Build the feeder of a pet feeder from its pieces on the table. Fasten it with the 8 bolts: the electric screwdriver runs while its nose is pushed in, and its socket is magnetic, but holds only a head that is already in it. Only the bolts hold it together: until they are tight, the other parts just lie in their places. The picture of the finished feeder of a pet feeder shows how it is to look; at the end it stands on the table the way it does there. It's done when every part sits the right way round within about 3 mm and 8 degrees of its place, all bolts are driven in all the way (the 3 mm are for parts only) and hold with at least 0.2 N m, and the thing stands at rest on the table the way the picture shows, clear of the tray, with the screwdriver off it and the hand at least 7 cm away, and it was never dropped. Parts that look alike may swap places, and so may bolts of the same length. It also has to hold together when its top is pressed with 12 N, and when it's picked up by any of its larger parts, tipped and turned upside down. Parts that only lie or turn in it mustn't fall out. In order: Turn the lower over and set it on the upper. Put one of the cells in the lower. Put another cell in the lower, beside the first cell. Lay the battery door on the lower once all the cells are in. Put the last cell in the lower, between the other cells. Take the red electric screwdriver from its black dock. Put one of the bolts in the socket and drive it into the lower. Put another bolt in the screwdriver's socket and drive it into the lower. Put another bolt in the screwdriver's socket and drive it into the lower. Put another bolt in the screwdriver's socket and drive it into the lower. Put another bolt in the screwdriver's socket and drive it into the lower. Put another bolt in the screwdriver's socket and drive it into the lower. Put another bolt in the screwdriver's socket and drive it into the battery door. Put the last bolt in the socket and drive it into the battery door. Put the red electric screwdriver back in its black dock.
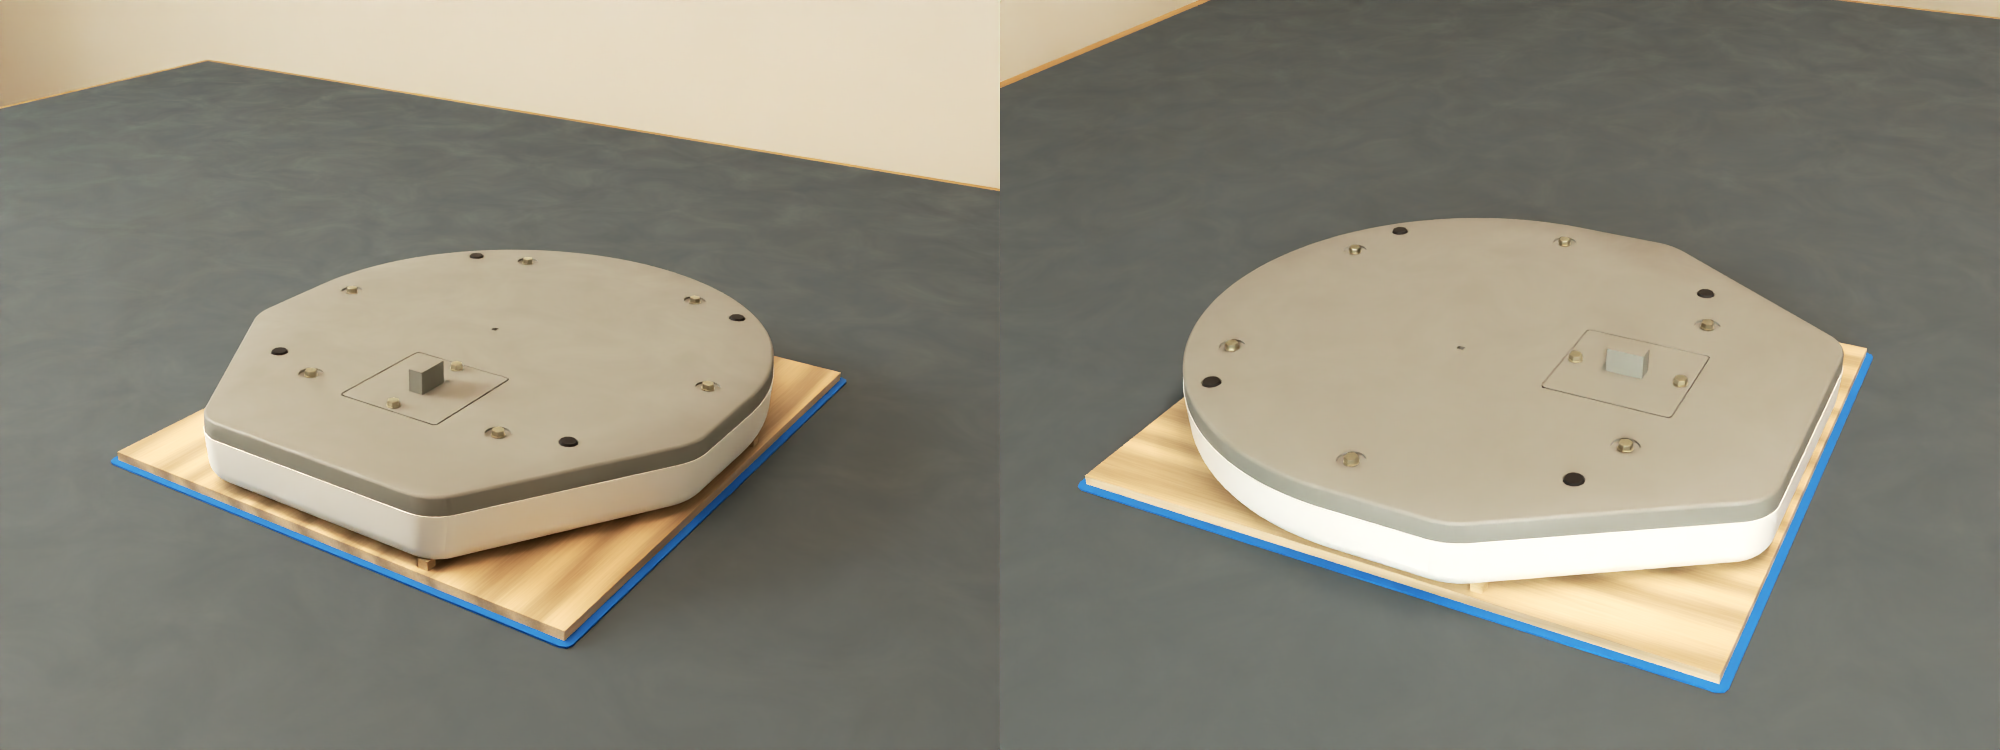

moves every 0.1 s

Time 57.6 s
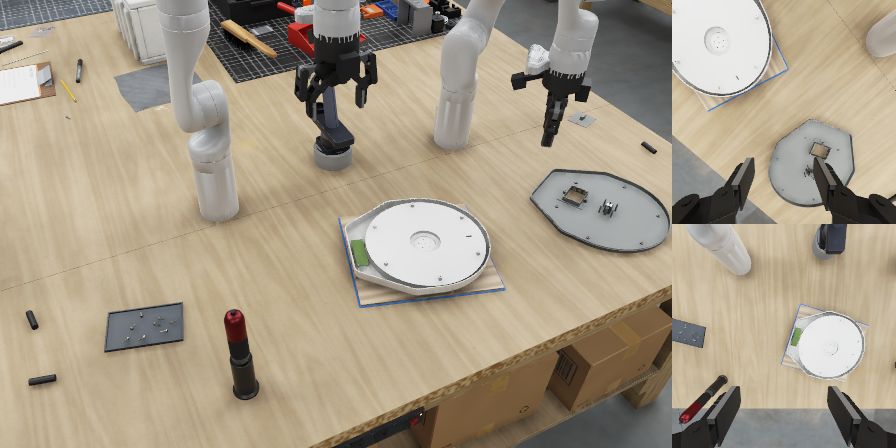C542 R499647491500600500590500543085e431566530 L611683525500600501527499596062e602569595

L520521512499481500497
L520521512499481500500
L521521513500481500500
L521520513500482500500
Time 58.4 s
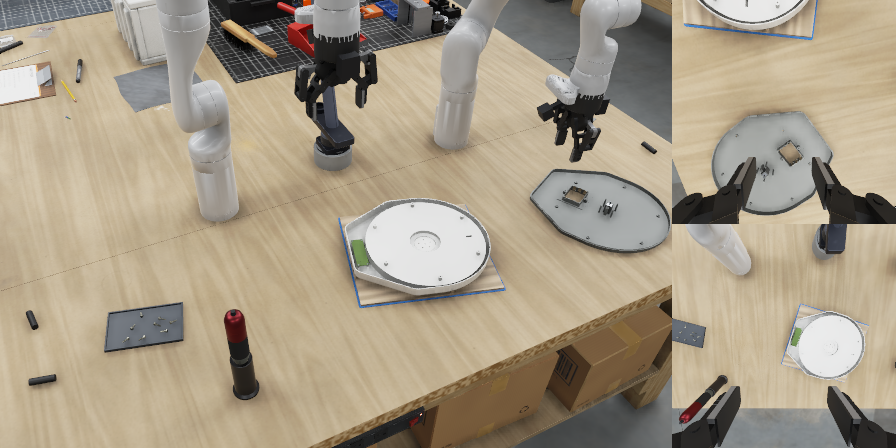C542 R499647491500600500590500543085e431566530 L628700535499600500472499596059e608571593

L520520513500481499500
L520521513500481499496
L522521512499482500500
L521521513500482500500
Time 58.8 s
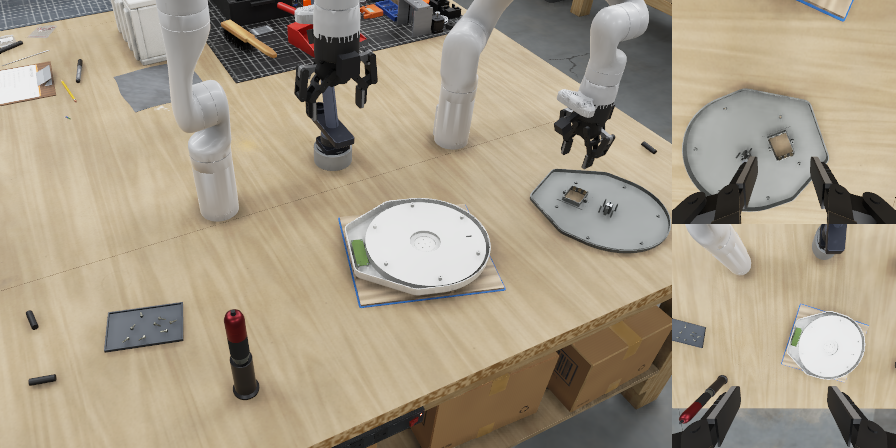C542 R499647491500600500590500543085e431566530 L637709541499600500447499585057e614573591

L521521513500481499500
L520523512500481499500
L520526512500482500500
L517531510500486500500
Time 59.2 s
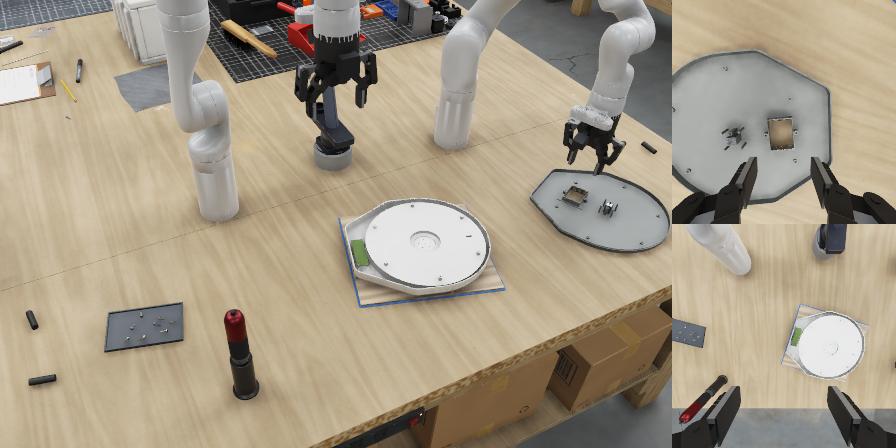C542 R499647491500600500590500543085e431566530 L646720546499600500426499567056e621577587

L513533507500490499500
L505526503
L501516501
L499507500
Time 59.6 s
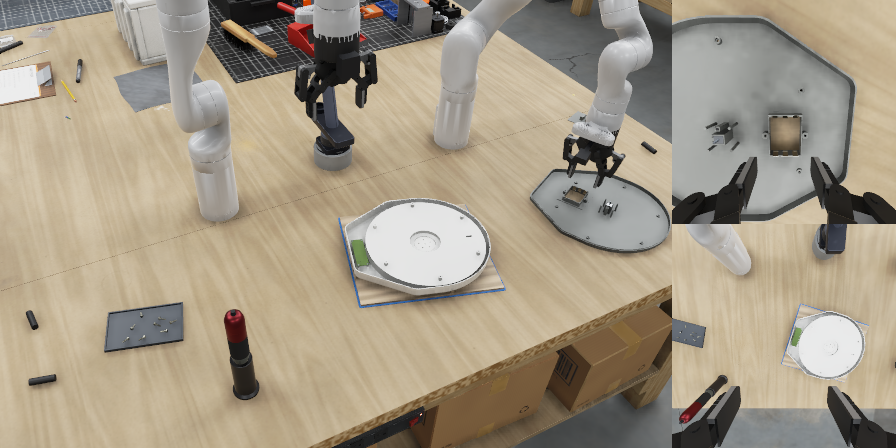C542 R499647491500600500590500543085e431566530 L648730547500600500422499563056e629582582

hold
L500500499
hold
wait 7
L500503500
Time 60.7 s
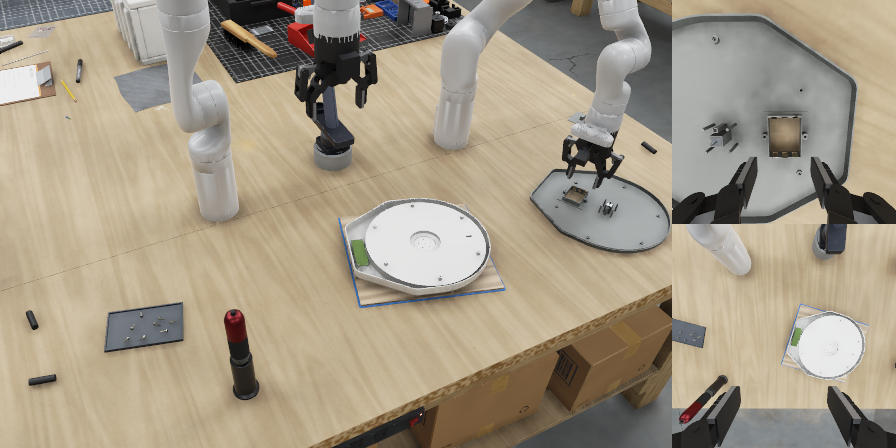C542 R499647491500600500590500543085e431566530 L648730547500600500422500563056e629582581

L500508501
L499514501
L500517500
L500515500
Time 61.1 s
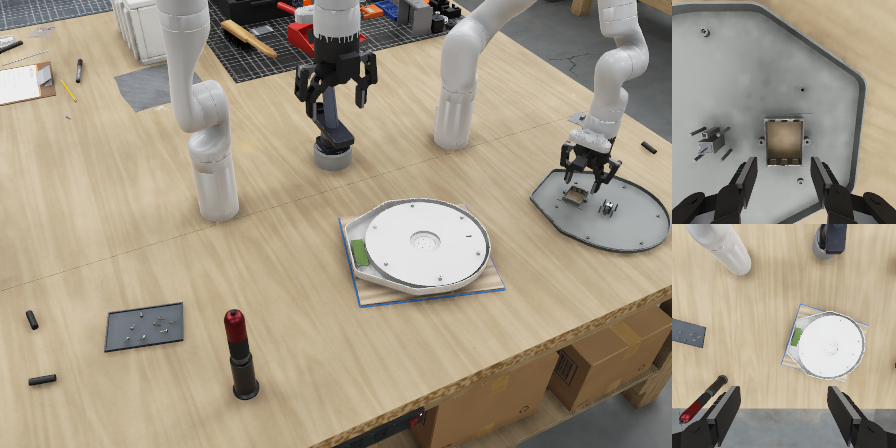C542 R499647491500600500590500543085e431566530 L648735547500600500422500563056e632585578

L500510501
L499505501
L499502500
hold
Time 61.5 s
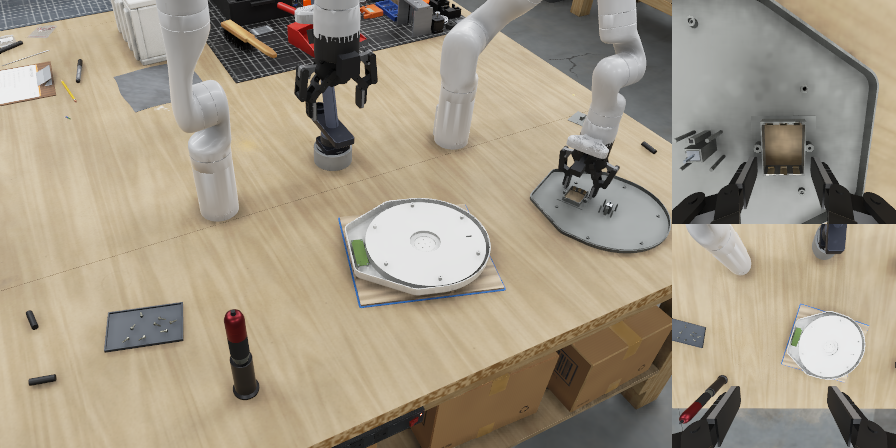C542 R499647491500600500590500543085e431566530 L648738547500600500422500563056e633586576

L500500500500500500474
hold
hold
hold
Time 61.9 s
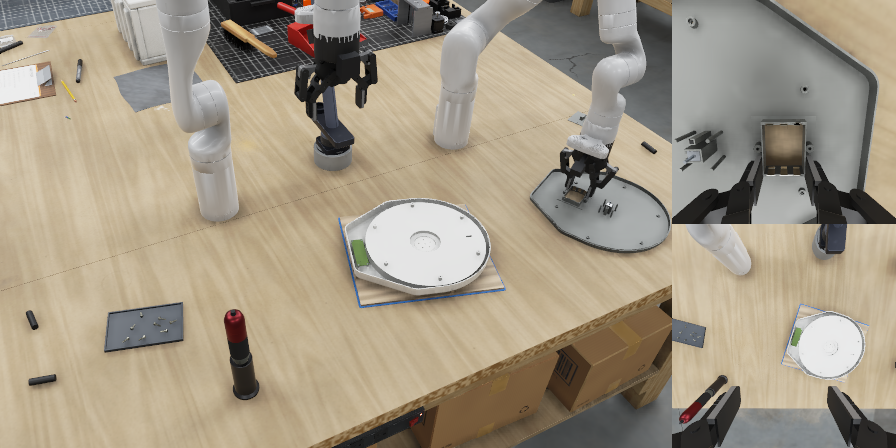C542 R499647491500600500590500543085e431566530 L648738547500600500422500563042e633586576

hold
hold
hold
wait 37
L500499500
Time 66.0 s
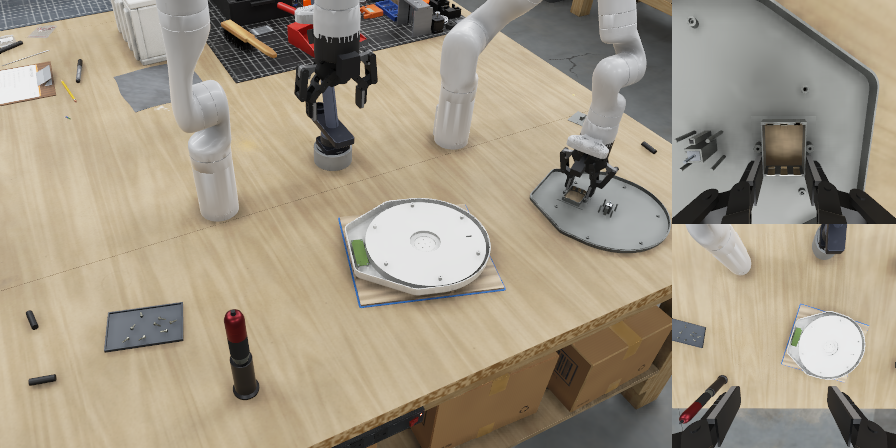C542 R499647491500600500590500543085e431566530 L648738547500600500422500563042e633587577

R501499499501501499500 L500494500
R503497497502502497500 L500487499
R506494493503505493500 L500473498499499500500
R510492490505507491500 L498462498499497501500
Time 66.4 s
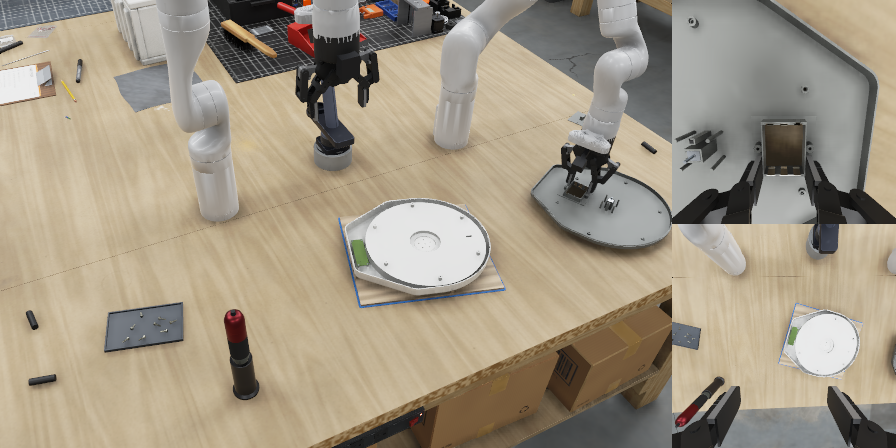C542 R500646489505600502591495540085e431566530 L647733547499600501422499563042e630583580

R512490488507509489500 L492456492497493504500
R513491487509510488500 L484458486497490508500
R514490486510510487500 L479466482496487510500
R514491486511509487500 L476475481496485511500
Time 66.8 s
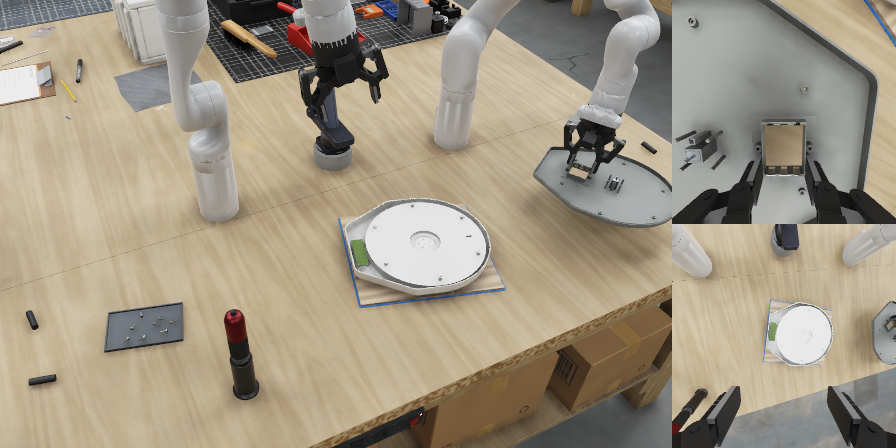C542 R506642484522597512594475526085e431566529 L641716542491600496415494552042e622577590

R514492486511509488500 L476480482497484512500
R514492486511510488500 L477480481497485512500
R514493486512509488500 L477481480497485512500
R514493486512509488500 L476481480498485512500
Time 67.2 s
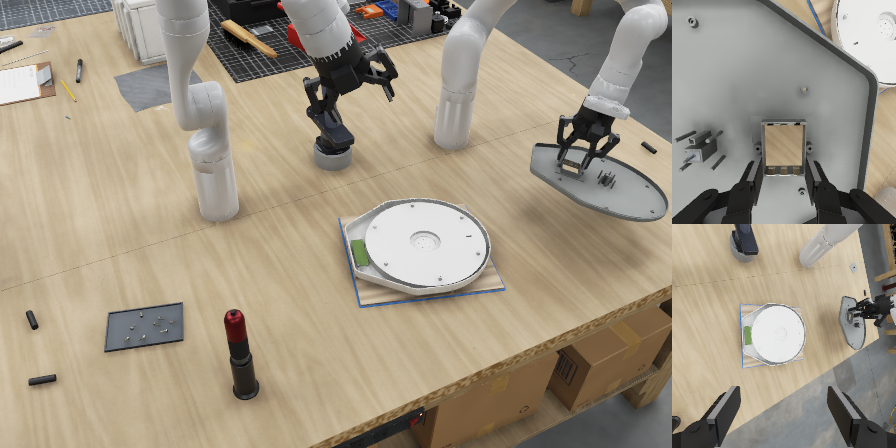C542 R512638478541589523590457508085e433567523 L631707535476597489407481532042e621576592

R514495486513509488500 L475481480499485513500
R514494487513508488500 L476480479499485513500
R513497486513508489500 L477480480500486513500
R513497487513508489497 L477480481500486513500
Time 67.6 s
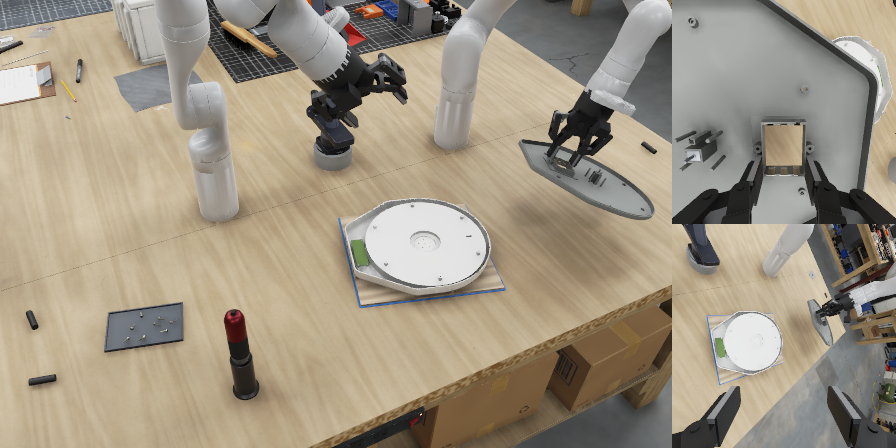C542 R518636472557576532581443488085e434568516 L621699527462591482407464511042e620576592

R513498486514508489507 L476481482501486513500
R514499486514507489500 L476481482501487514500
R515499487514507489500 L476481481501487514500
R515500487514506489500 L477481482502487514500
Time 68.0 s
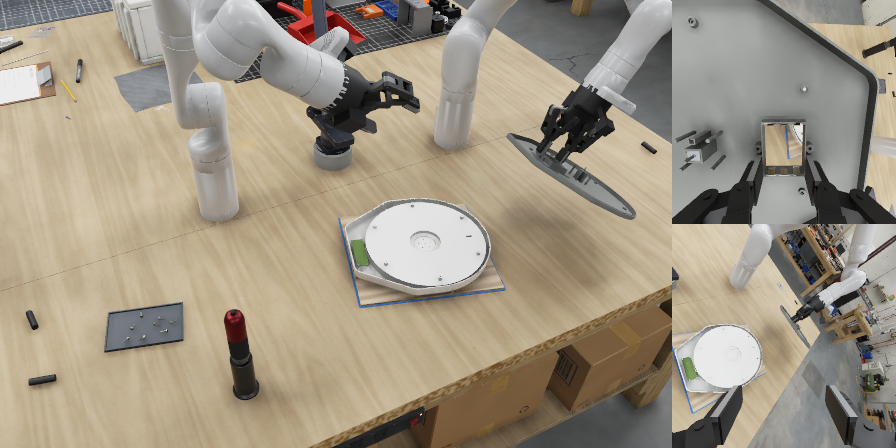C542 R524635467572559538570436468082e435570506 L611691519449583476416446492042e620576591

R514501486514506489500 L475480482503488514500
R513502486515506490500 L475480480503489515500
R513502486515506490500 L475480480504489515500
R513504486515505490503 L476480481504489515500
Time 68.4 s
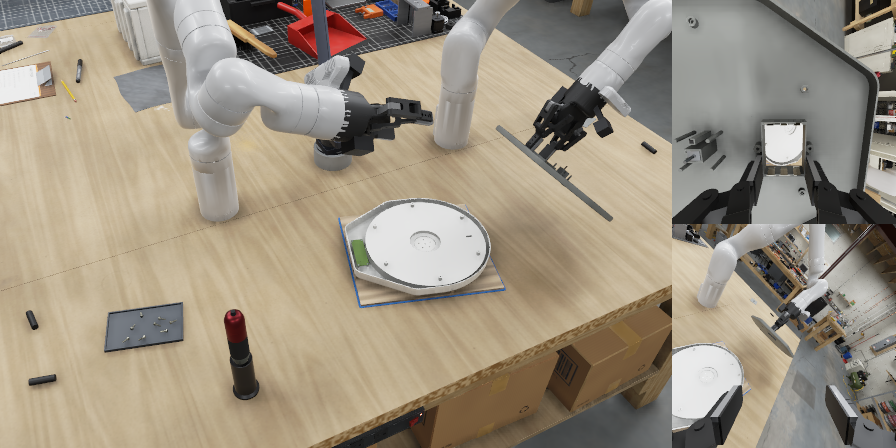C542 R529635460582539542557436448082e435574494 L600683511437572471432431475042e621577589

R513504486515504489500 L476480481504489515500
R513505486516504489500 L475480481505490515500
R513507487516504490496 L476480481505491515500
R514507488516503491495 L477480481505491516500
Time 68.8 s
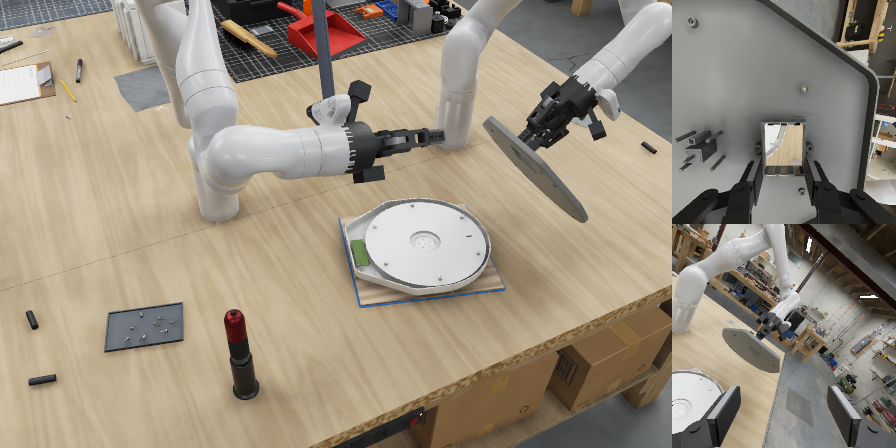C542 R535638454589517543544442432085e436582480 L590674503428560466453421460042e622578586

R518507493514501492500 L476481482506491516500
R522506497511501493500 L475481482506492516500e508505494
R521503503507501495500 L476481481507492516500
R515501505 L478481481507493516500
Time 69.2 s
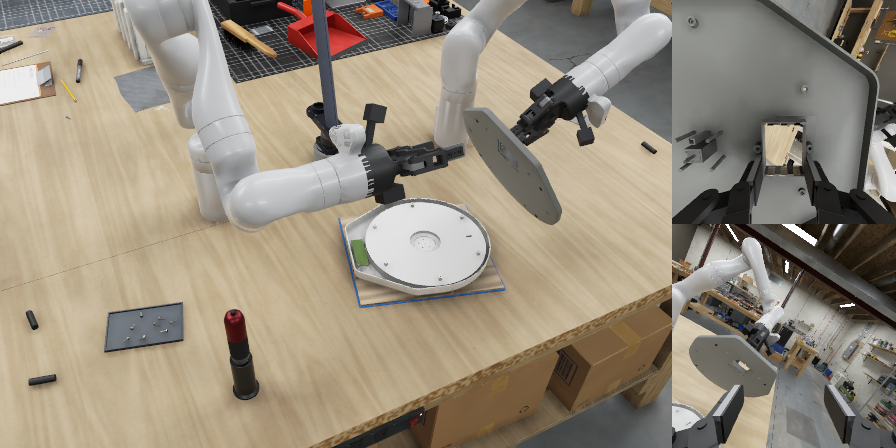C542 R543640453590501543538450422080e439589470 L579667495420546462478418447042e625580583

R508500504 L478480482507494516500
L477479482507494517500
R501500500 L476479481508494517500
L477480482508495517500
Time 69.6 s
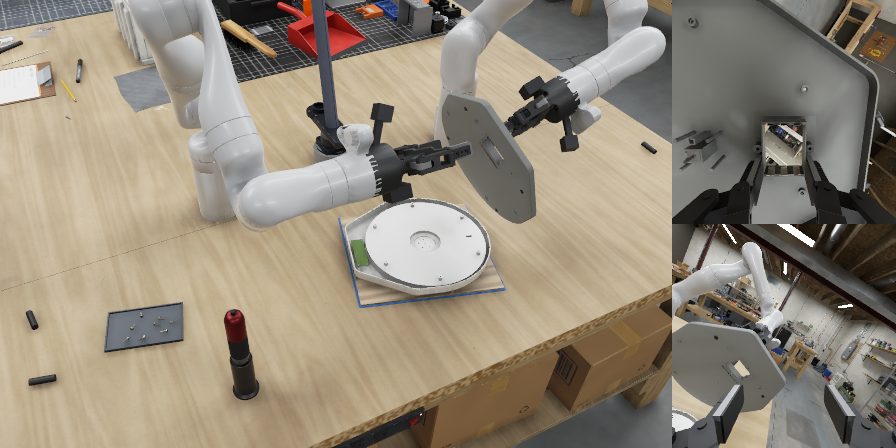C542 R545640454590500543537450422080e440589470 L570658487414531459503423437042e627582578

L477480482508496517500
L477480482508496517500
L477480482508497517500
L478480482508497516500
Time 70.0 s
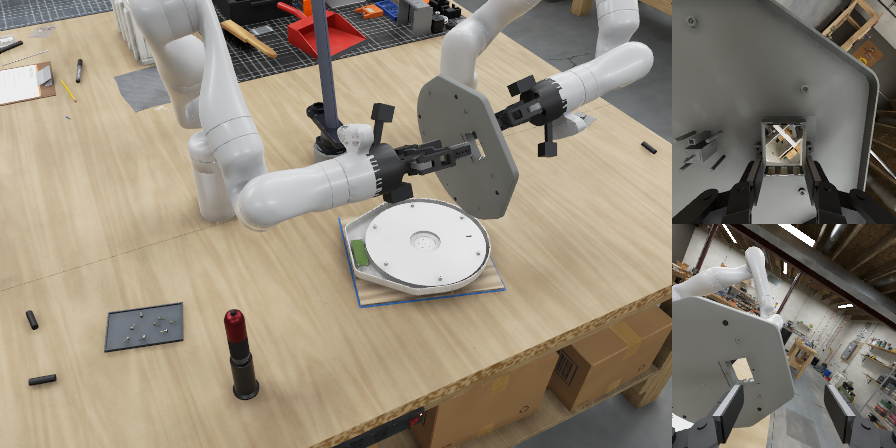C542 R545640454590500543537450422080e440589470 L560650480411514457524435428042e629586572

L479482483507498515500
L482484485507499514500
L488489488505500510500
L492492493503500506500
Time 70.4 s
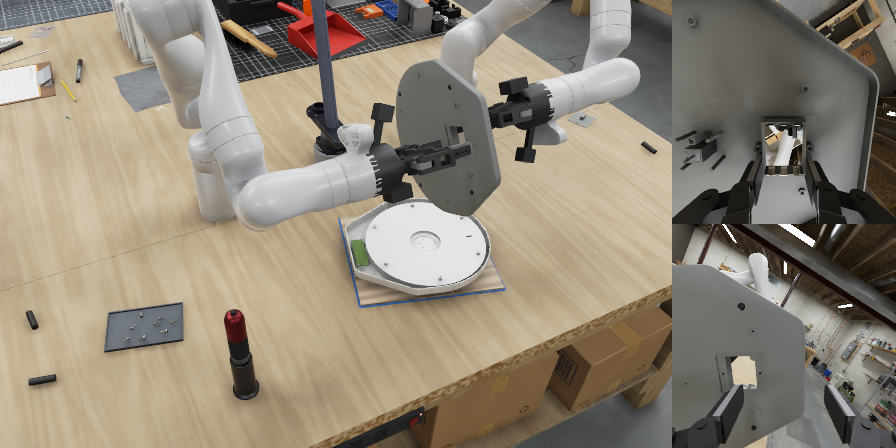C542 R545640454590500543537450422080e440589470 L552643473410502457536448423042e631590566

L496496497
L499498499501499502500
hold
hold
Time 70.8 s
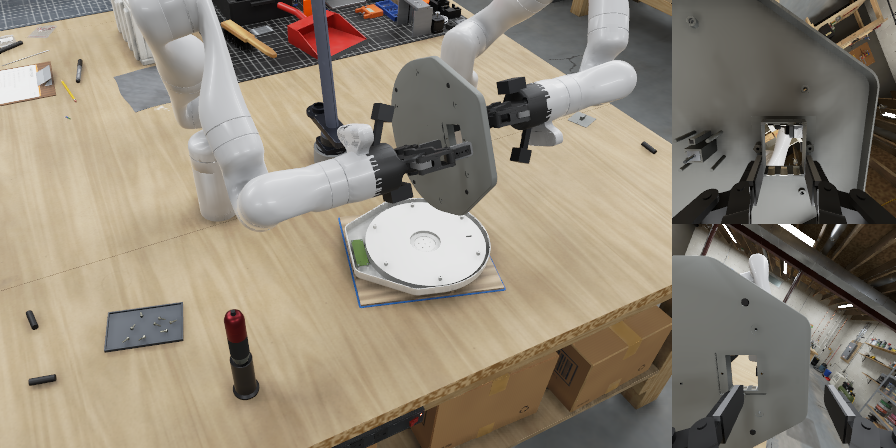C542 R545640454590500543537450422080e440589470 L551642472410500456538450422042e631590565

hold
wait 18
R502500501
R507500504500499500500
R514500508
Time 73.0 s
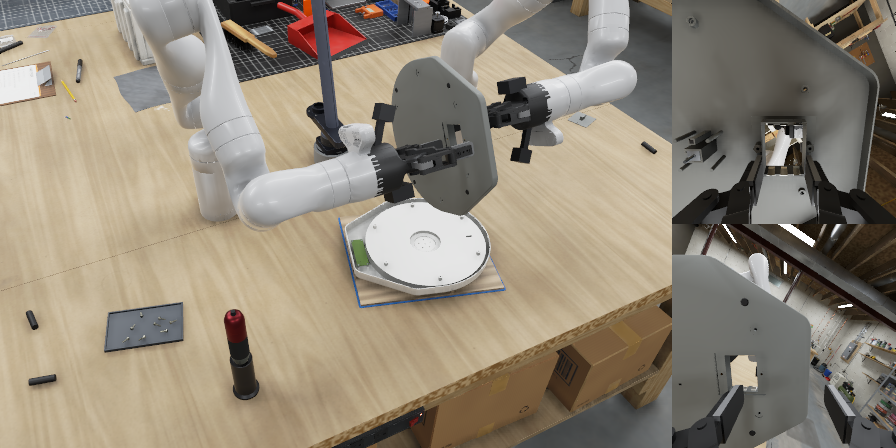C542 R546640454590500543537450422080e440589470 L551642472410500456538450422042e631590565

R519499510
R518499509
R514499507500500500500
R508499504
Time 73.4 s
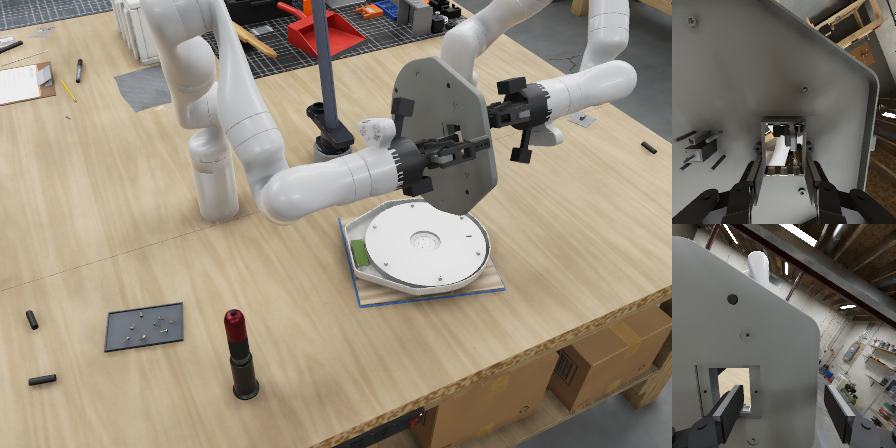C542 R553639458590500544538450422080e444590470 L551642472410500456538450422042e631590565

R503500501
hold
R500500500500500500475
hold
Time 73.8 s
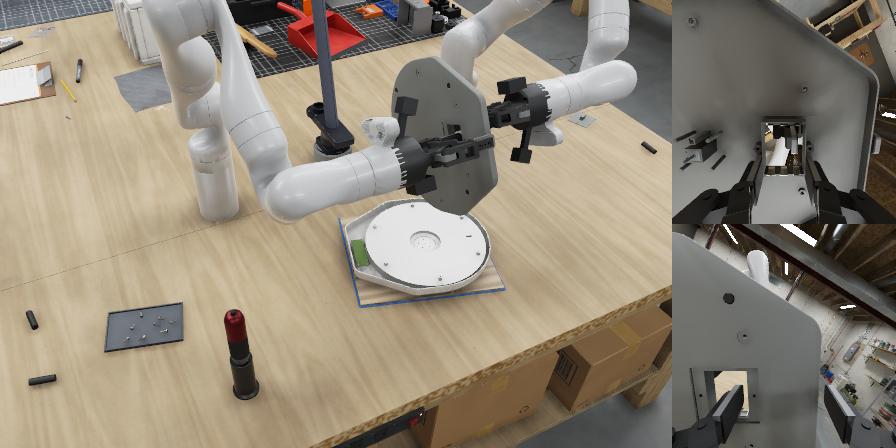C542 R554639458590500544538450422080e444590470 L551642472410500456538450422042e631590565

hold
hold
hold
R500500500
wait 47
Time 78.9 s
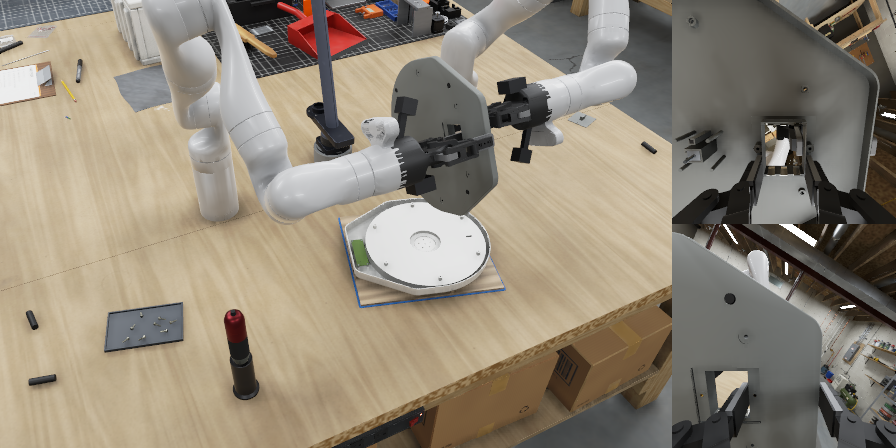C542 R554640458590500544538450422068e444590470 L551642472410500456538450422042e631590565

L500500500500501500514
hold
hold
L499500500500500500500
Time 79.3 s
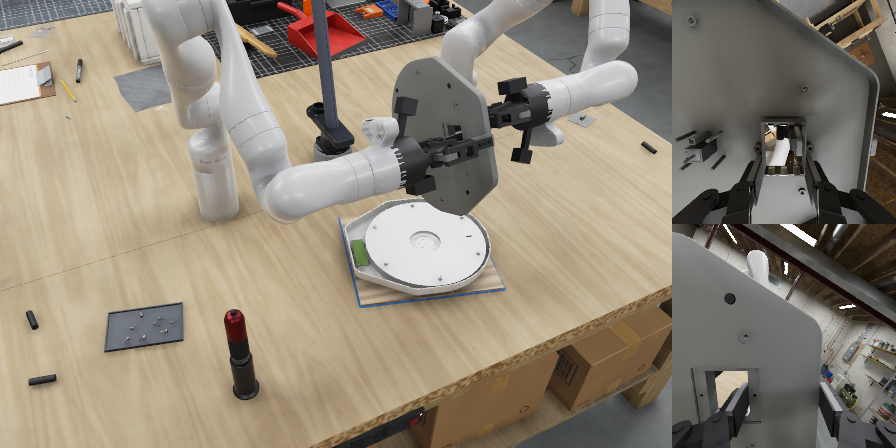C542 R554640458590500543538450422068e444590470 L551642472410500457538450422042e631590565

hold
hold
hold
hold
hold
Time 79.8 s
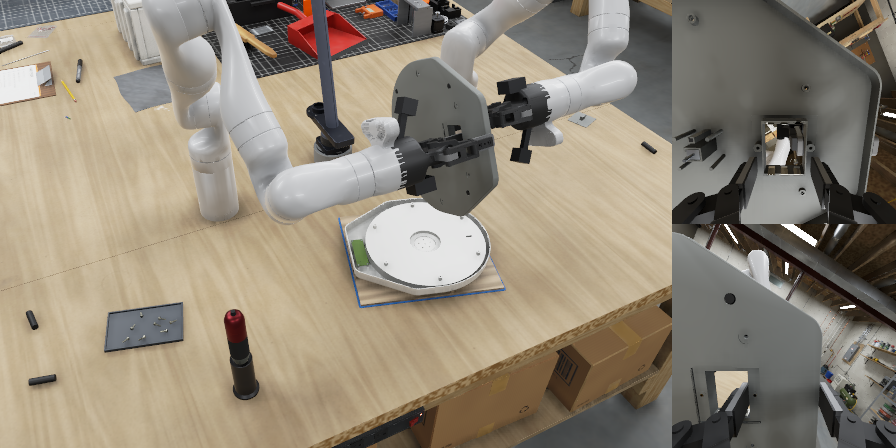C542 R554640458590500544538449422068e444590470 L551642472410500457538450422056e631590565

hold
L503500502
L508500505
R497500499 L518500509
R493500496 L528500514
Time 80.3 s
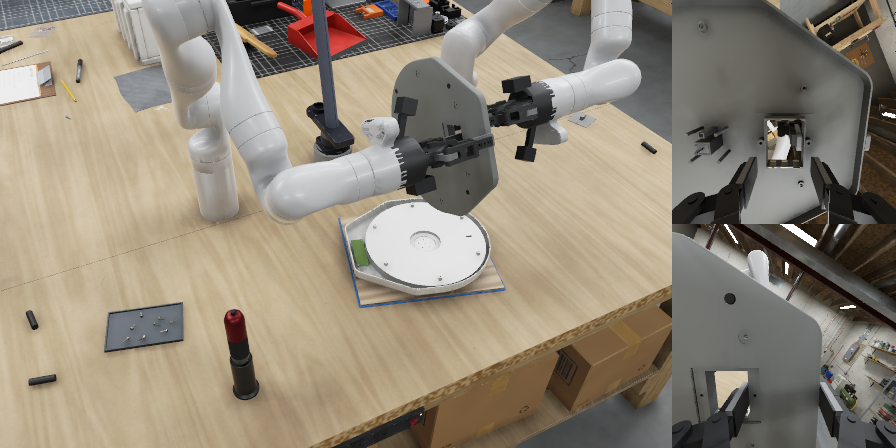C542 R554640458590500544538449423068e444590470 L555642474410500457538450422056e632590567

R485501493502500502500 L538502519500500499503
R478504492504500505500 L543505524499500497503
R477509495506501509500 L546507527499501495497
R483514502508501513500 L546510529499501494500
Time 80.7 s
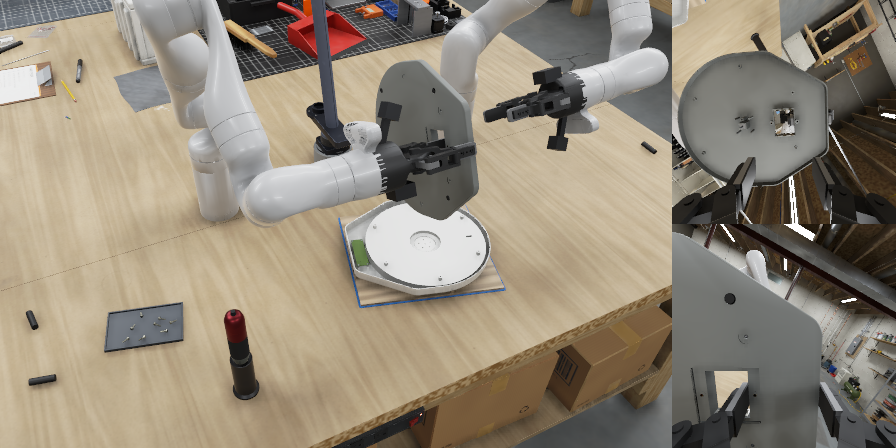C542 R546642455590504543541456420068e440588471 L572644484410503456536448423059e636588576

R488516508509501516500 L544513530499501492492
R491516509509502517500 L541516531498502490500e507498522
R493516510509502517500 L538518531498502488497
R492516509509503517500 L536521532498502486500
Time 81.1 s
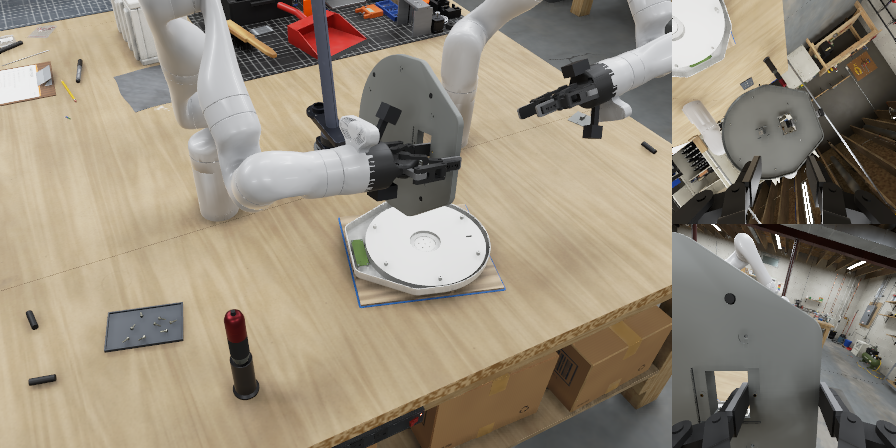C542 R542649459588519543546477414068e440584478 L590651496411514456528442424049e638587585

R492516509509504516500 L535522532498502485497
R493515509509504516500 L536523532498503484500
R494517510509504516500 L536523532498504484497
R494517509508505516500 L536523533498504484500
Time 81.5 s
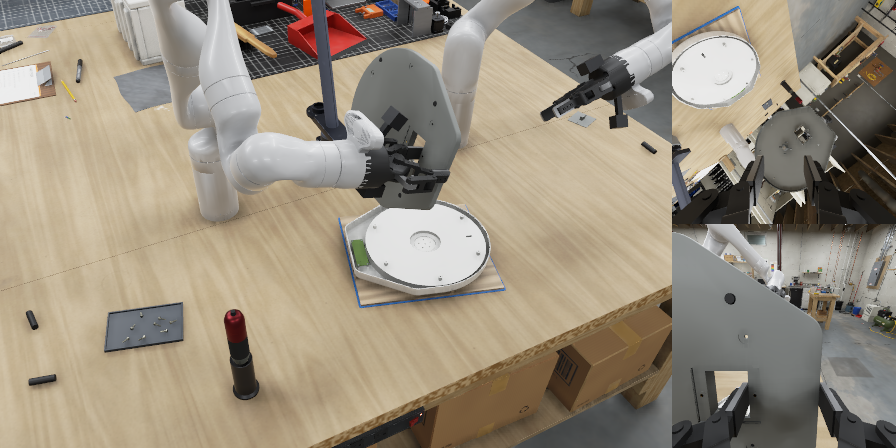C542 R539656463585533541544500410068e442580484 L605660510415532458512435425043e637585592

R493516510508506516500 L536523533499504484496
R492516510508507517500 L536522533499504484500
R493516510508507516500 L536523533499505484497
R493516510508507516500 L537524533499505484500
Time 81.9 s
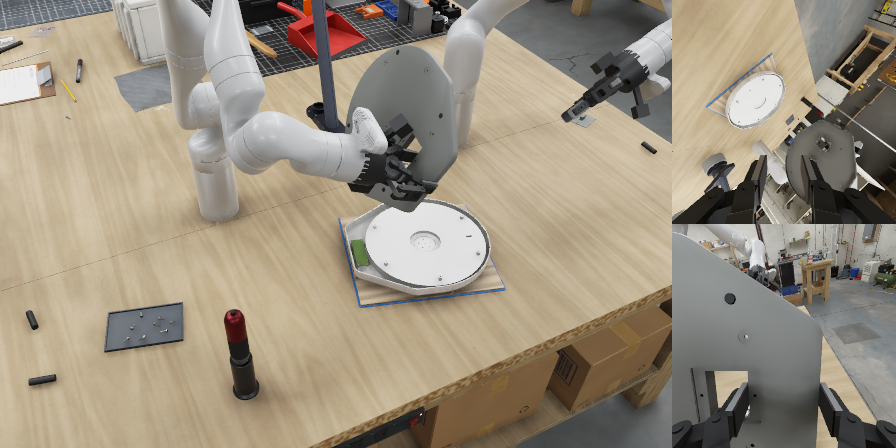C542 R536663467579547538533519407068e443576491 L620669524422549461493432427037e636584597

R493516509508508516500 L537524533499506484497
R493515509507508515500 L538524533499506485500e504502511
R493515509507509515500 L538524532500506485497
R492515508507510515500 L538524532500506485500
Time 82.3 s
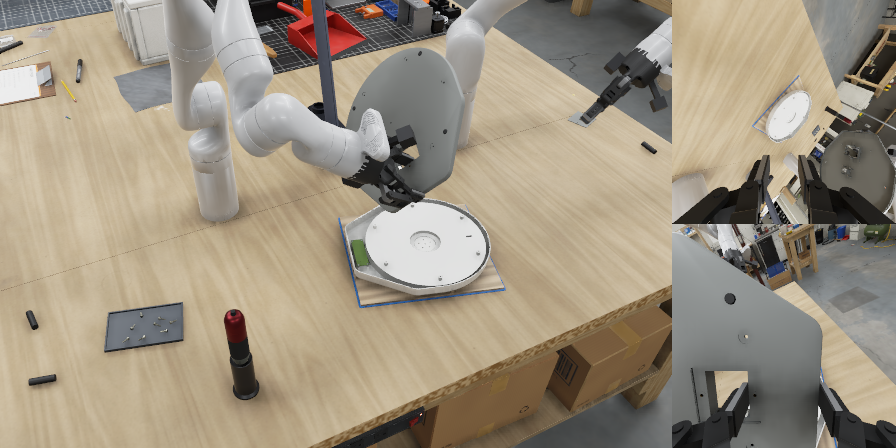C542 R533670471572560534515535408068e444574498 L636679537431564466473434429032e638584602

R493515509506510515500 L537524532500507485496
R493516508505510515500 L537525533501507485500
R494515510505510514500 L536524533501508485500
R493516509506511514500 L536523533501508485500
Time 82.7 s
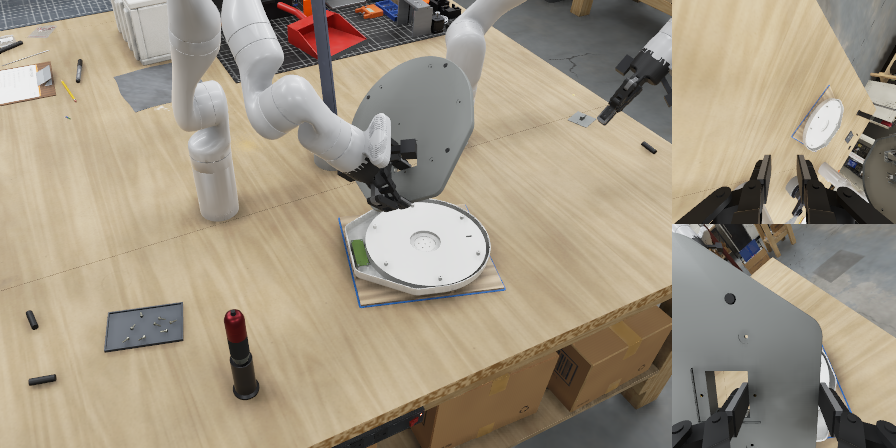C542 R530677475563572529492544410068e446572504 L651689551443578472453442433028e639585605

R493515508505511514500 L536523533501507485500
R493516508505511514500 L536522531502507485500
R493516509504512513500 L537522532502508486503e504503509
R492515508504513513500 L537521531502509486503
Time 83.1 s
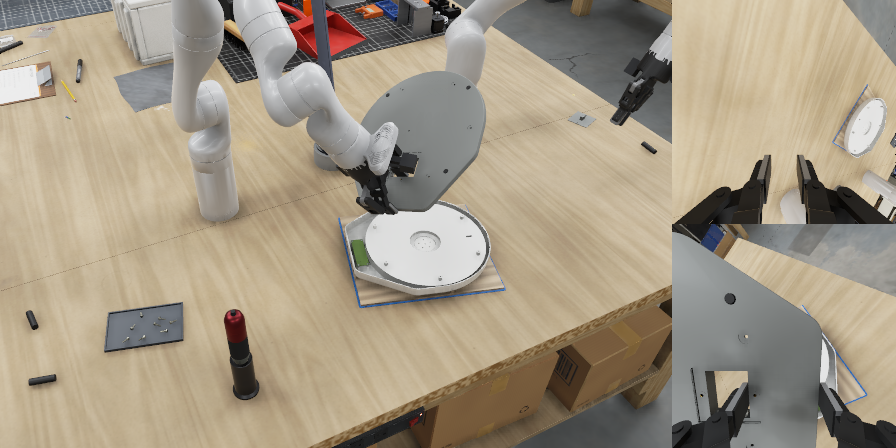C542 R527684478552582525467546417068e448571509 L667699564457588479435454439028e641586608

R493515509503512513500 L537522533503508486503
R493516509503513513500e510499513 L536522532503508486496
R493517510502513512500 L537523535504508486500
R493515510502513512500e513500516 L536523534504509487500
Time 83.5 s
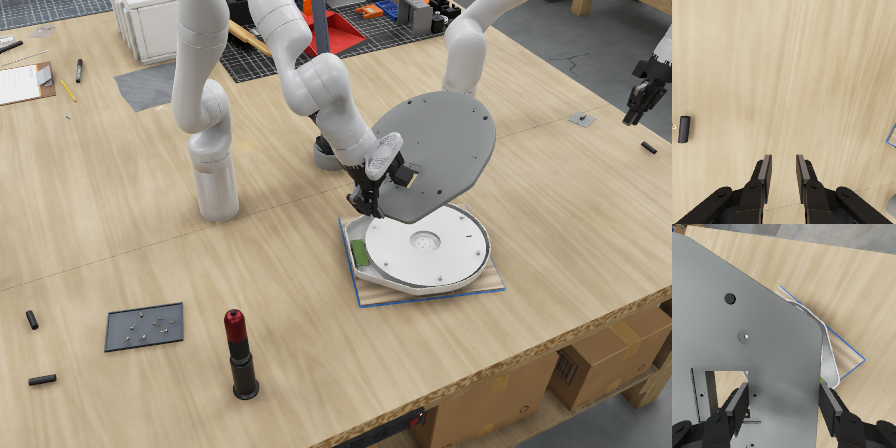C542 R524691482541589519444541428068e451570514 L682708579473595487421470446027e643588612

R493514510501513512500e516501517 L535523532504509487500
R493515510501514511500e516501517 L536523532504509487500
R492516509500514511500 L535522531505509487500
R492515508500514511500e518503516 L533522530505508488500
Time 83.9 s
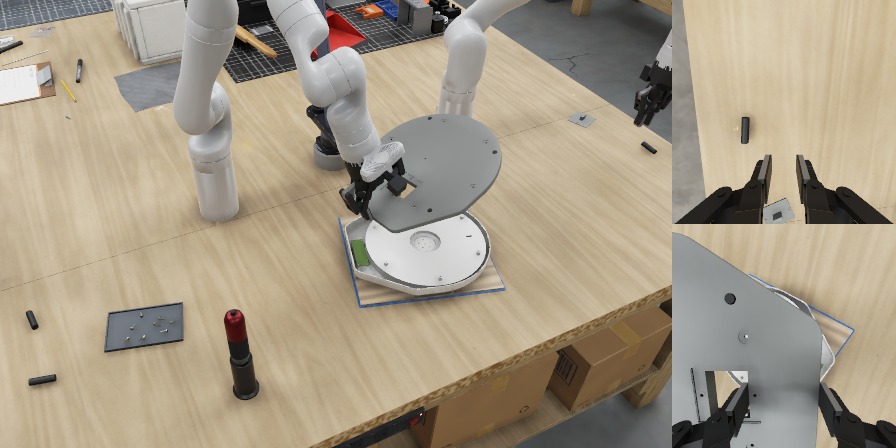C542 R521697486528595513424530443068e458571521 L698718592489599495411488457026e647591614

R493515509500514511500 L526525525504507490500
R493515508499515510500 L518530518503505493500
R493517509498514509500 L510531508502503496500
R493519509498514509500 L504524503
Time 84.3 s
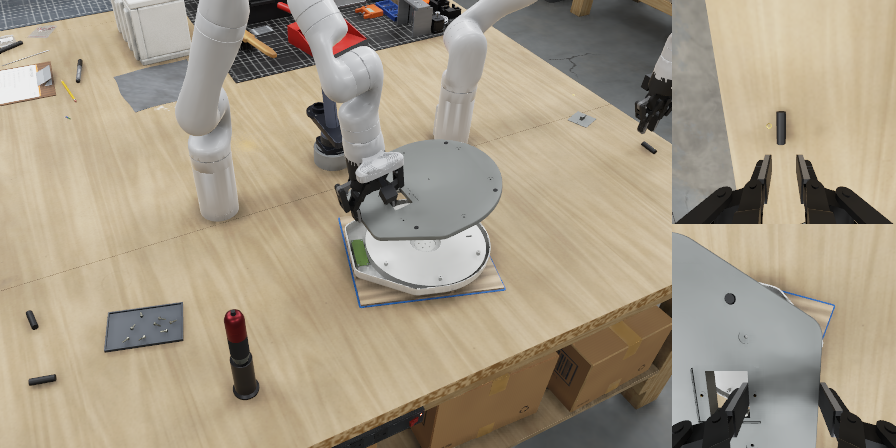C542 R518704489515599506409516461068e465573527 L706730601498600500407498463026e652597616

R494523509498514509500 L501514499500500498500
R493529509497514509500e532513515
R494533508497512508500
R496534505498509505500
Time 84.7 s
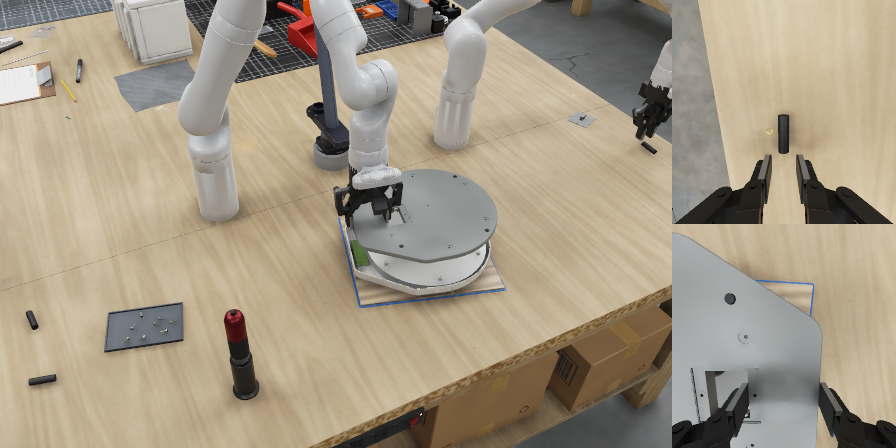C542 R515716493502600500402502480068e478578532 L706734601500600499407500463026e653598615

R498530502499505502500
R499522502500502500500
R500512501
R500504501
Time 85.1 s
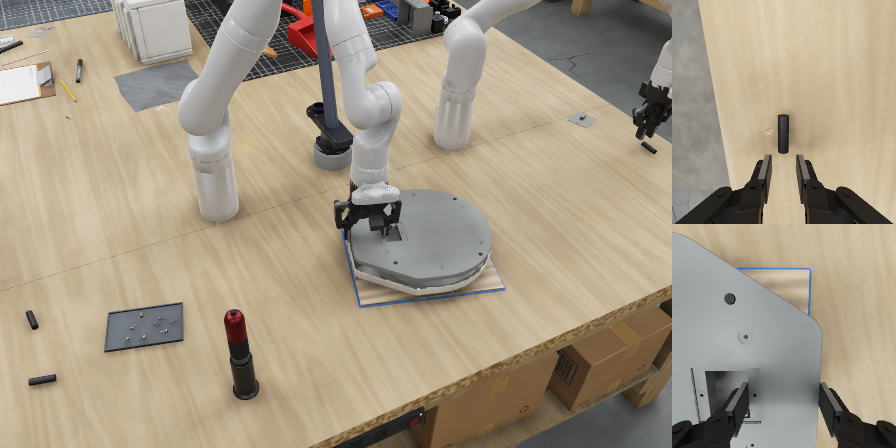C542 R515726494499600499401499485068e487583531 L706734600500600500407500463026e653598615

hold
hold
hold
hold
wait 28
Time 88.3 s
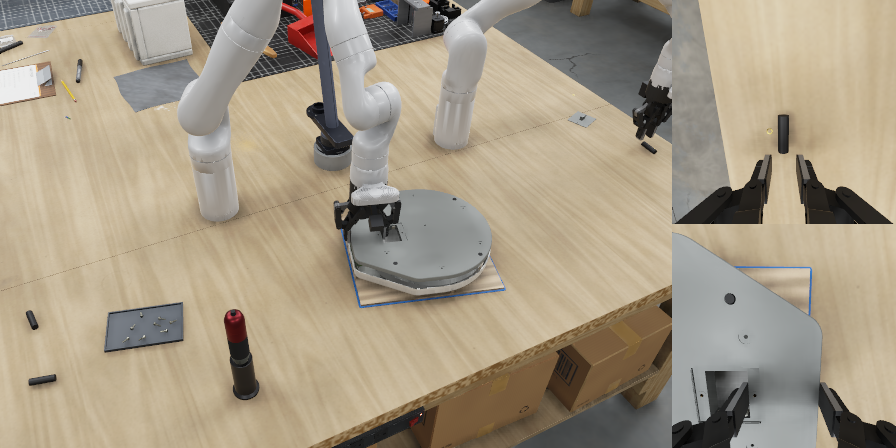C542 R515726494499600499401499485068e487583531 L706734600500600499407500463026e653598615

R501502500 L500504500
R501504500 L501509500
R500506500501500499500 L500512500
R500506500 L500510499500500500481
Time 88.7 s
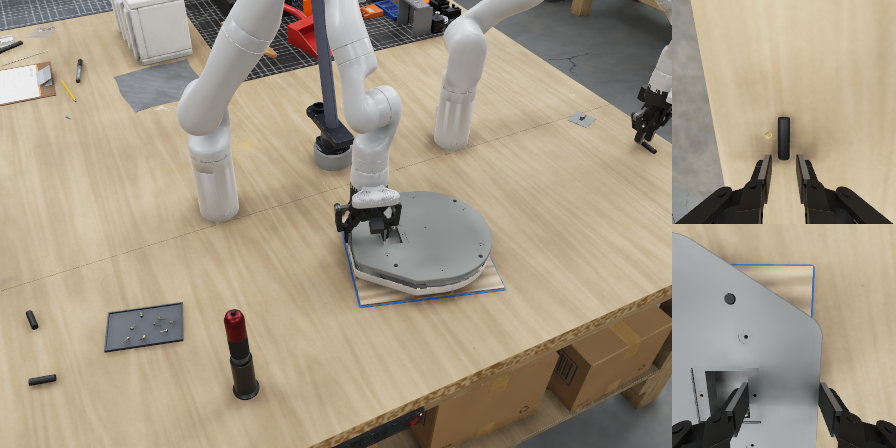C542 R515728494499600500401499485068e488584530 L707737600500600499407500463026e655600615

R500505500 L500505499
R500503501
R500502500
R500501500500500499500 L500500500
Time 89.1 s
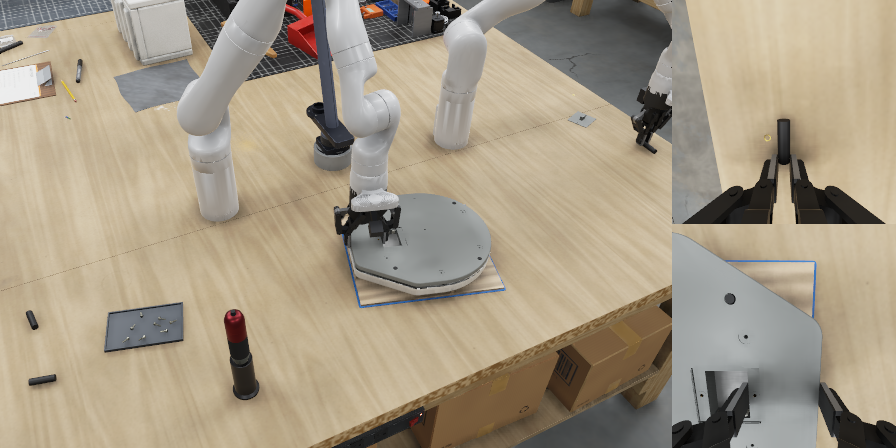C542 R515730494499600500401499485068e489585529 L706738600500600500407500463012e656600615

L500500500500500500495
R500499501
hold
R499500501
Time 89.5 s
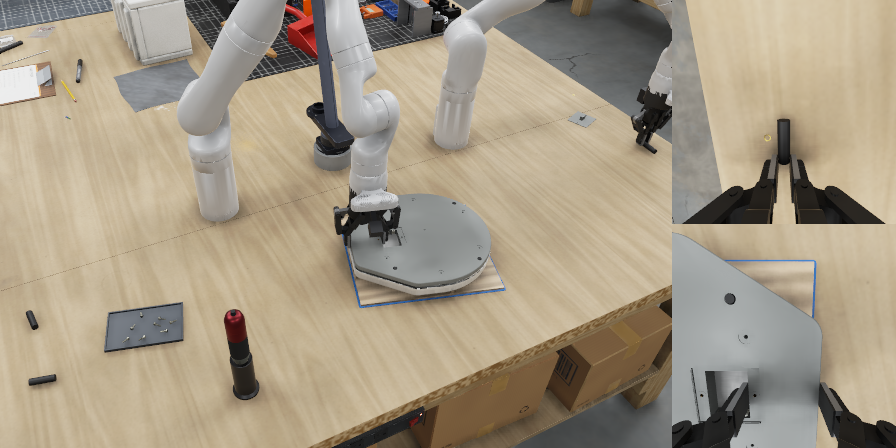C542 R515730494500600500401500485068e489585529 L706738600500600500407500463012e656600615

hold
R499500499
R500499498
R501500498
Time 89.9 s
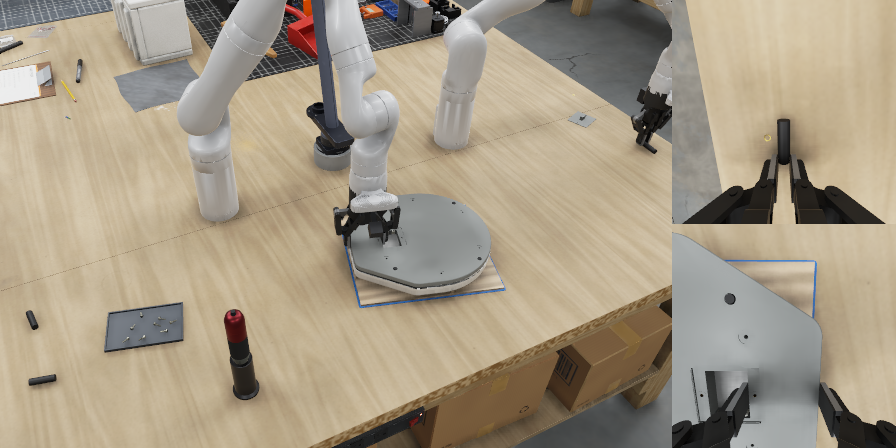C542 R515730494500600500401500484068e489585529 L706738600500600500407500463012e656600615

R501500498
hold
R501499500
R501499501
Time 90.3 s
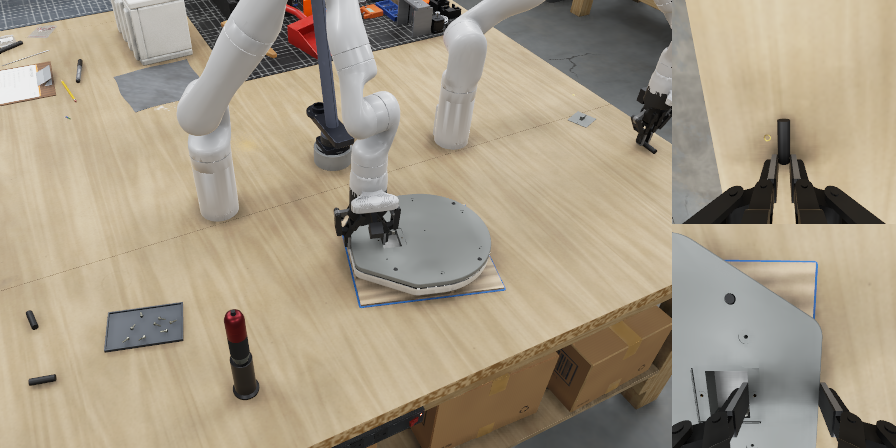C542 R515731494500600500401500484068e489585528 L706738600500600500407500463012e656600615

hold
R500499500
hold
hold
hold
R500500500
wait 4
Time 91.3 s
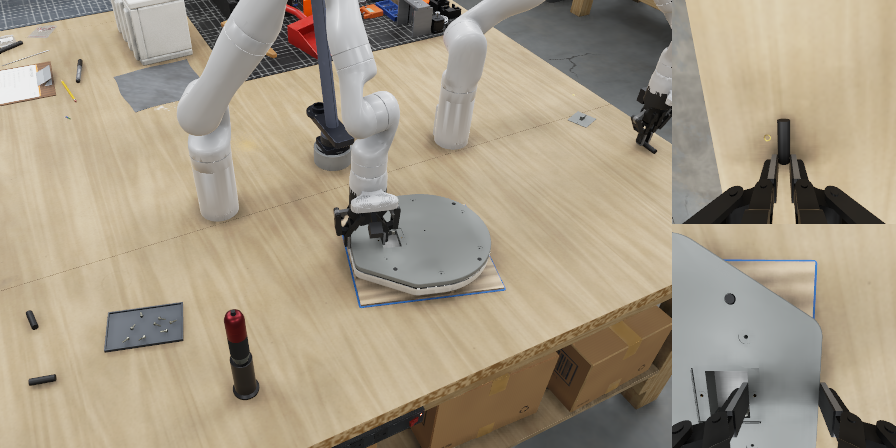C542 R515731494500600500401500485068e489585529 L706738600500600500407500463012e656600615

R500499500
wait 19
R500500500
R500502499
R499502499
R499502499
